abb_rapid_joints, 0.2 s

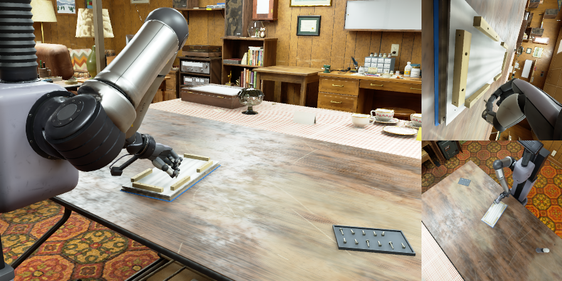R joints 129 -5 42 123 58 72 -92, 445 -15 49, 34 -65 -68, 88 48 -2, 0, tips 15 33 90, 16 44 91, 5 37 59, -8 34 53. Torso joints 656. Base. Camera -301 -706 438, 76 59 -27, 62 -79 1
MoveAbsJ [128.9,-4.6,41.9,123.1,58.4,72.1,-91.7], vmax, fine, tool0;
g_MoveTo 0.0;
Set_thumb [15.1,33.1,90.3];
Set_index [15.9,44.0,91.3];
Set_middle [5.5,36.7,59.3];
Set_ring [-8.1,33.8,52.7];
Set_torso [655.8];
Set_base [0.0,0.0,0.0];

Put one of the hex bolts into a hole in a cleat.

MoveAbsJ [128.6,-5.8,41.8,122.5,59.0,73.1,-92.2], vmax, fine, tool0;
Set_thumb [15.3,34.3,89.5];
Set_index [15.9,42.6,90.5];
Set_middle [5.4,36.7,60.2];
Set_ring [-8.1,33.8,52.6];
Set_base [0.0,0.2,0.0];
